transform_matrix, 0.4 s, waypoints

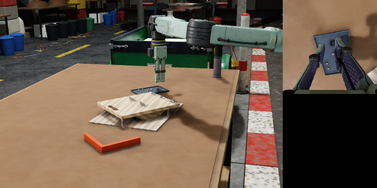R 789 -166 58, 0 1 -100, -53 85 1, 22. Base. Camera 386 1511 483, 27 -92 -28, -96 -27 -2
matrix: -0.848 -0.530 -0.004 0.789 -0.530 0.848 0.007 -0.166 -0.001 0.008 -1.000 0.058; gripper: 0.022
base: 0.000 0.000 0.000

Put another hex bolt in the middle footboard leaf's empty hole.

matrix: -0.845 -0.535 0.003 0.789 -0.535 0.845 0.001 -0.166 -0.003 -0.001 -1.000 0.035
